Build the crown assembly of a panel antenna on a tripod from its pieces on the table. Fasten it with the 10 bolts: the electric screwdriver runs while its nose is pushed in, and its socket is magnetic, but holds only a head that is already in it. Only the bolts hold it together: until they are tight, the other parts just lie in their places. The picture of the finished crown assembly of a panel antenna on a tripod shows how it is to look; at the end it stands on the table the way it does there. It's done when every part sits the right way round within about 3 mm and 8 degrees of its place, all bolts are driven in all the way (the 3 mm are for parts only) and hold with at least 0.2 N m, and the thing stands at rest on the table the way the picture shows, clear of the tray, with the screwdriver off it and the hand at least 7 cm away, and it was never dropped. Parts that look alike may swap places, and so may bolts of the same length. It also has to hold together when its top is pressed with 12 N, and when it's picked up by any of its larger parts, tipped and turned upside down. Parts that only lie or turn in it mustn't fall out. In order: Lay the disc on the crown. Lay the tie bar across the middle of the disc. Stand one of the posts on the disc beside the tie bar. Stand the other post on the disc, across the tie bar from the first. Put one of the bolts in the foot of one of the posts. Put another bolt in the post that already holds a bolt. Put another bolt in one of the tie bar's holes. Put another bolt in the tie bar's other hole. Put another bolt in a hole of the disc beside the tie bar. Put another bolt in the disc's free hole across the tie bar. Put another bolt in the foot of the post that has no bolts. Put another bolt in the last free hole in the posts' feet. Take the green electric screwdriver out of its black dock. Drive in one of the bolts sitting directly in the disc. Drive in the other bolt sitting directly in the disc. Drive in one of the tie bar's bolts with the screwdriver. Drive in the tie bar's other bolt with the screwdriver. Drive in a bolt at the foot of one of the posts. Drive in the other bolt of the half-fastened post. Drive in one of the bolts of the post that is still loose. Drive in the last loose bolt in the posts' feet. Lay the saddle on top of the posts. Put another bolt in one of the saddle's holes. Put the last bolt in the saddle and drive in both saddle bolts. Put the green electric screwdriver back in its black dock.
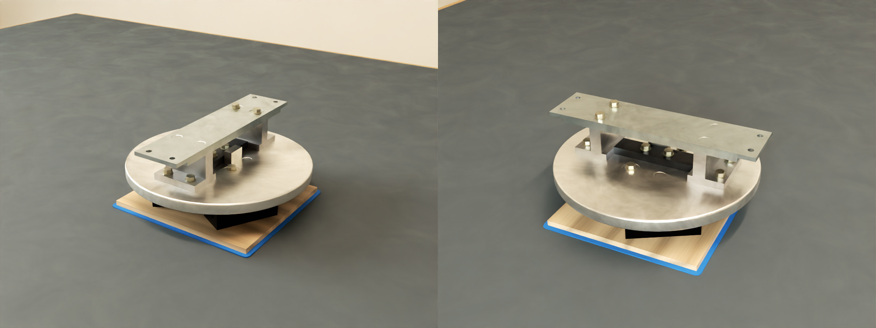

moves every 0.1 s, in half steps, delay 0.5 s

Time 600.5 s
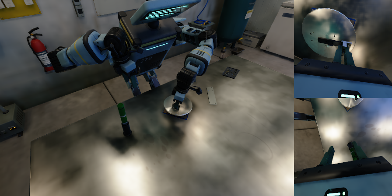C543 R471605386510599505563498423058e395578401 L532655396485599507459501409010e580585457

R500500500
hold
hold
hold
hold
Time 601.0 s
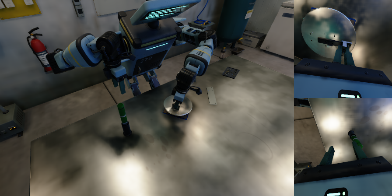C543 R460608381500600499562500422058e391581403 L532655396485599507459501409010e580585456

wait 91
L501504498
L499508497499500502500
L499512497
L500510500
L502508501
L502506501
L502506501
L502506501
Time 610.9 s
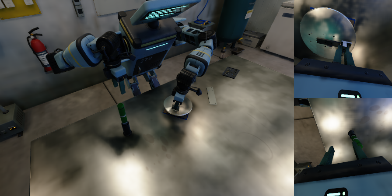C543 R460608381499600499562500422058e391581403 L532657395484599507459500409010e580586456

L502506501
hold
L499508502
hold
hold
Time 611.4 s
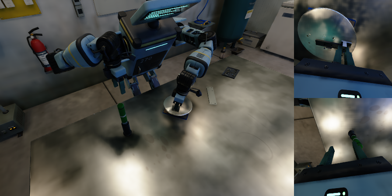C543 R460608381499600499562500422058e391581403 L532658396484599507459500409010e580587456

hold
hold
hold
L499504502
L497500501
L495500502
L493500501
hold
hold
L500500500
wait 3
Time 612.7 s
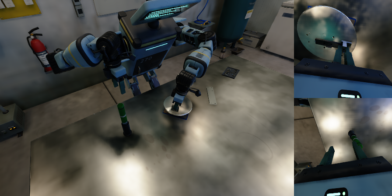C543 R460608381499600499562500422058e391581403 L531658396484599507459500409010e579587456

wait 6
L500498500
L503496499
L504498500
L507500499
L506502501
hold
L502504501
L500504500
L500504500
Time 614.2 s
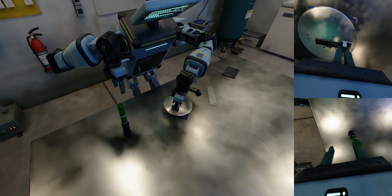C543 R460608381499600499562500422058e391581403 L532658396484599507459500409010e580587456

L499506502
hold
hold
hold
hold
hold
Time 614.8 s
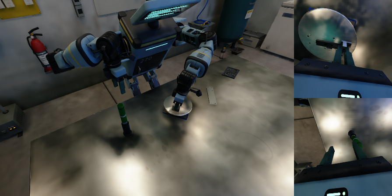C543 R460608381499600499562500422058e391581403 L532658396484598507459500409010e580587457

hold
hold
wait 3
L501498498
L501494498
L498494499
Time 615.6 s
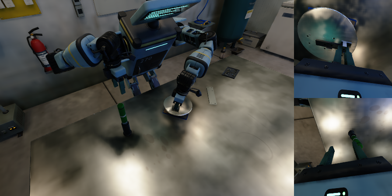C543 R460608381499600499562500422058e391581403 L532659396484598507459500409010e580587457

hold
L497502501
L497504501
L497506501
L498506499
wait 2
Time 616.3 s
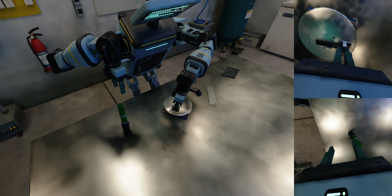C543 R460608381499600499562500422058e391581403 L532658396484599507459500409010e580587456

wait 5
L498506499499500502514
L498504499499500502509
L501500498
hold
hold
hold
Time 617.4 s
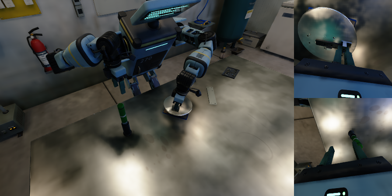C543 R460608381499600499562500422058e391581403 L532659396485599507459500409010e580587456

hold
hold
hold
hold
hold
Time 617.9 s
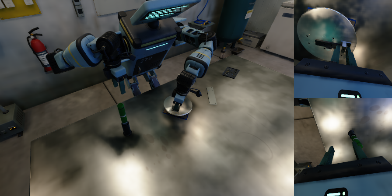C543 R460608381499600499562500422058e391581403 L532659396484598507459500409019e580588456

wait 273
L500498500
L500490500
L500480500
L503468502
L507460508501504498500
L514456524501512498500
L521460541503520499500
L531468560503528499500e547466531
L540476577505536498500
L547480588505540498500
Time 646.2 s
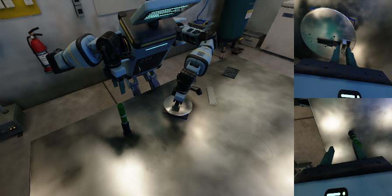C543 R460608381499600499562500422058e391581403 L532655396484598507459500409019e581585457

L551484590507542499540
L553488591507542499540
L551494590509542500540
L553502591511544501528
L553508591511544501500e549500552
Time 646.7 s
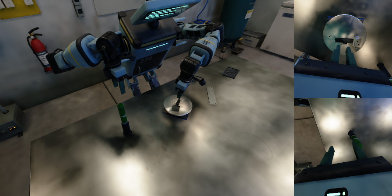C543 R460608381499600499562500422058e391581403 L539645409488599512441502420019e591577464

Re501492503 L551512590510544503500
L551514590511544504500
L551518590511542504500
L552522593511542504500
L552528593513542505500e539516562
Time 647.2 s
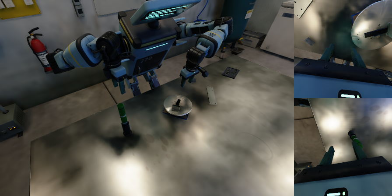C543 R460608381499600499562500422058e391581403 L553643434495597522414506450061e608575478

L547532588512538507500
L540536577510532506500
L532536561509526505500
L522534539505518503500
L512532523503510502500
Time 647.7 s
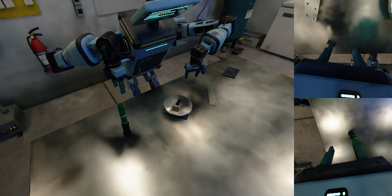C543 R460608381499600499562500422058e391580404 L566646456501595530401506485061e620578494

L505524507
L500514500e498500492
Re501498498
L501502498
hold
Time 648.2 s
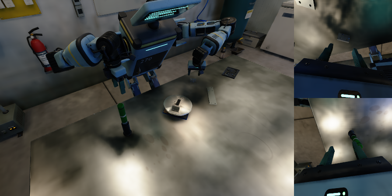C543 R460608381499600499562500422058e391580404 L577657477507592538401500517061e628584508

L500498500500502500500
hold
hold
hold
hold
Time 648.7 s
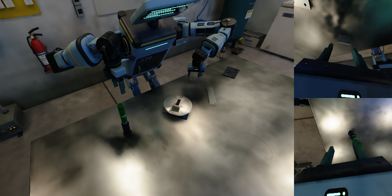C543 R460608381499600499562500422058e391580404 L578660478507592538402500519061e628585508

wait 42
L500504500
L500510500
L499518502
L501526503
L501528503501498498500
L502528501
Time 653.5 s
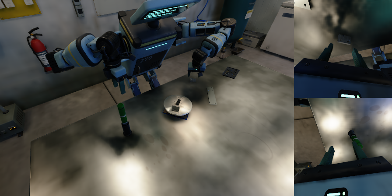C543 R460608381499600499562500422058e391580404 L578660478508592538402500519061e628585507

L501526498500500500500
L501522498
L500516500
L500510500
hold
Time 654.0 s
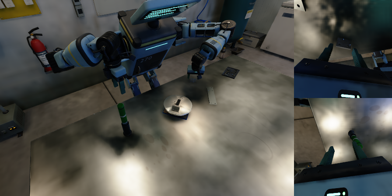C543 R460608381499600499562500422058e391580404 L578665479508592539402500519061e628588506

hold
L500500500500500500460
L500500500500500500460
L500500500500500500460
L500500500500500500460
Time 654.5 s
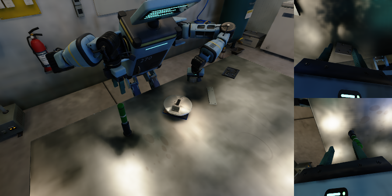C543 R460608381499600499562500422058e391580404 L578671478508592539402500519061e628591505

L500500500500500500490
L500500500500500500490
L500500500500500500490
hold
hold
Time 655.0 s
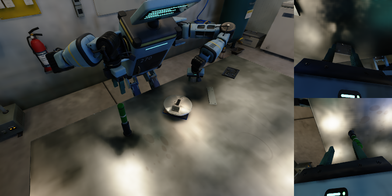C543 R460608381499600499562500422058e391580404 L578671478508592539402500519043e628592505

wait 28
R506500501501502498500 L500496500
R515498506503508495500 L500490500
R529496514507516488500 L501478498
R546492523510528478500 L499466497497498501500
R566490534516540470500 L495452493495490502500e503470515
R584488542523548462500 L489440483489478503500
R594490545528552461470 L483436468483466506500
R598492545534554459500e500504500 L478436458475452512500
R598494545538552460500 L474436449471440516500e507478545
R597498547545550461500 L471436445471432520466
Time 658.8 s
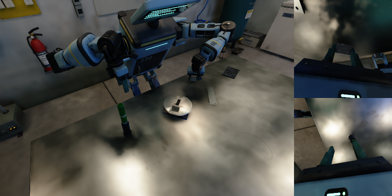C543 R466607384509600503552498414058e391580403 L578666478507592538402500518043e628589507

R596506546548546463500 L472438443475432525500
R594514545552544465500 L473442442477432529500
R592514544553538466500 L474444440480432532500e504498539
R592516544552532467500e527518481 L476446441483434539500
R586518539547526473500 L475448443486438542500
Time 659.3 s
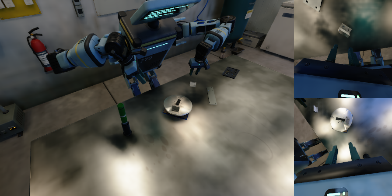C543 R491604396547587516507514401028e392580402 L573649469489598519402492481033e629582516

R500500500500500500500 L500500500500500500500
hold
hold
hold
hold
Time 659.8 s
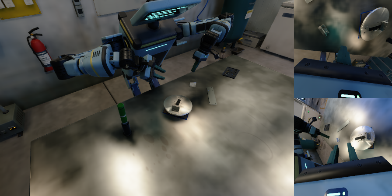C543 R517608408579556526483560422028e397585398 L566633453461590483439460432000e631581526

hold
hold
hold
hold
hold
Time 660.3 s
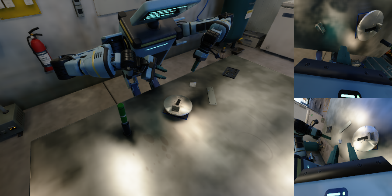C543 R516608408579556526483560422028e396585398 L565633453461590482439460432000e631581526

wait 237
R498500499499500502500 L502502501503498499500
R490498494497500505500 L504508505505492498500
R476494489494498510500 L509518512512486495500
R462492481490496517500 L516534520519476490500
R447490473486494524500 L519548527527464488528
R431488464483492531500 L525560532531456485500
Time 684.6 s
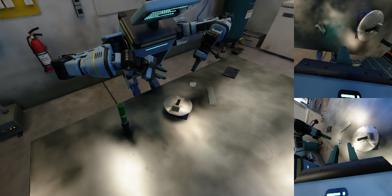C543 R517608408579556526483560422028e396585398 L565633453461590483439460432000e631581526

R420488458480492537500 L528568536530456482500e499500486
R412492456479490541500 L525570532526460482500
R410498457479490543500 L517564523519470486500
R409502454480488544500e502498501 L510554515512482491500
R407504453480488544500 L505538507506490497500e500508488
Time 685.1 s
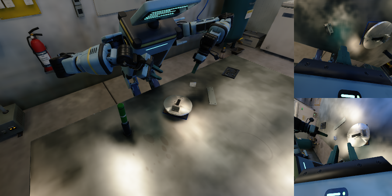C543 R508606404570568524478551417028e394584400 L569640457469595490451475416000e631581525

R406510455482488545500e499496502 L503524504
R413512459484488541500 L500512500
R422518464486490538500
R440510472489492528500
R458508481494494519500
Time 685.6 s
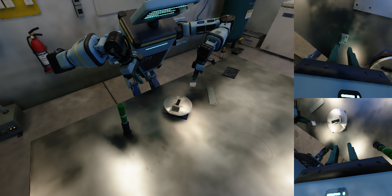C543 R485605393539591513472525407028e392580402 L574658464483599502479499402028e631584521

R475506488495496513500
hold
hold
R500500500
hold
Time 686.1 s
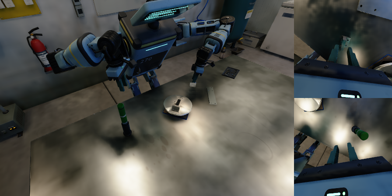C543 R463607382505600502477503403028e391580403 L575661465483599503481500402028e631585520

hold
hold
hold
hold
hold
hold
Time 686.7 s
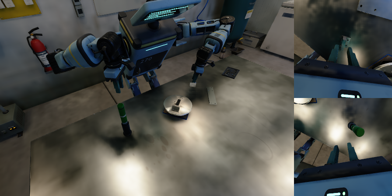C543 R460608381499600500478500402028e391581403 L575661465483599503481500402028e631585520

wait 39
L500506500501500498500
L501512498
L501520498
L500526500e499506490
L499528502501500498500
L500524500
L500518500
L503510499
L502506501
L500502500
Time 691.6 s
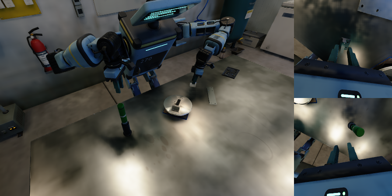C543 R460608381499600500478500402028e391580403 L575664465484599504481501402028e631586518

hold
L500500500500500500472
L500500500
hold
hold
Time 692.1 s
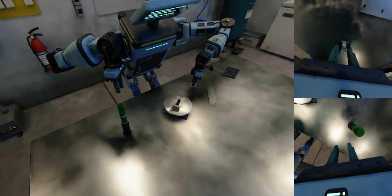C543 R460608381499600500478500402028e391580403 L575669465485599504481501402028e631588517

hold
hold
hold
hold
hold
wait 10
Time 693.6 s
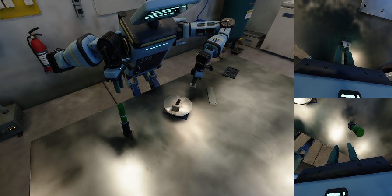C543 R460608381499600500478500402028e391580403 L575669465485599504481501402009e630588517

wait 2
L500496500
L500488500
L500476500
L501464498498504499500
L497456494498514499500
L491456488497524498500
L486462481495540497500
L481468473493554496500e488476464
L477474467490566497500
L475480463490572497500
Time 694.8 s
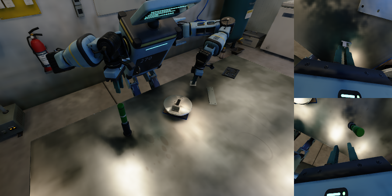C543 R460608381499600500478500402028e391580403 L575664464485599504479501402009e631586518

L473482462491574495500e480486450
L474480460491574495500
L473480462491574495500
L472482464491576495500e477488455
L474488465494576494500
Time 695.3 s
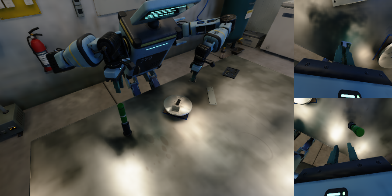C543 R460608381499600500478500402028e391580403 L571655458489599503441496419009e628580511

L474490465496574495500
L474492465497574494500
L477490462497576494500e472492459
L476490461497576494500
L475490463497574494500
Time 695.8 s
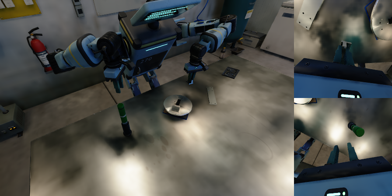C543 R460608381499600500478500402028e391580403 L564650449495600501404496471009e622577498

L475494463499576493500
L475496463500576491500
L473498462500574491500e464496462
L475498463502574492500
L473498462503574490500
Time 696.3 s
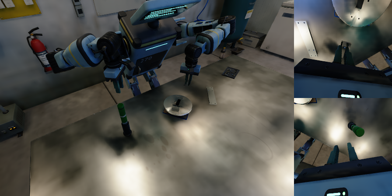C543 R460608381499600500478500402028e391580403 L557647439501600499409501541009e615576486

L473500462503574490500
L474504465505572491500
L475508466505568491500
L479516472504556493500e469506474
Re500498500 L486524481503540495500
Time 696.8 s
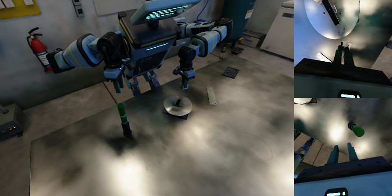C543 R460608381499600500478500402028e391580403 L549646428507600496465506594009e606576476

L493528487502524497500e486512488
L498532495501512498500
L500518496
L501520503500502500500
hold
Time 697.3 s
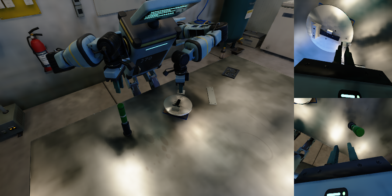C543 R460608381499600500478500402028e391579403 L542648419513599494528502596009e596579467

L500502500
L500500500
hold
hold
hold
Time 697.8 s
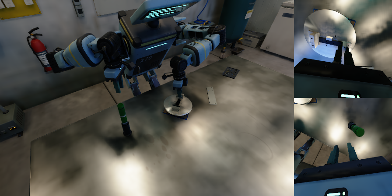C543 R460608381499600500478500402028e391580403 L541654417513599493540501592009e595582465

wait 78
L500502500
L502506501501500498500
L503510504
L501512503
L500512500
L499508497
L499506497
L498506499
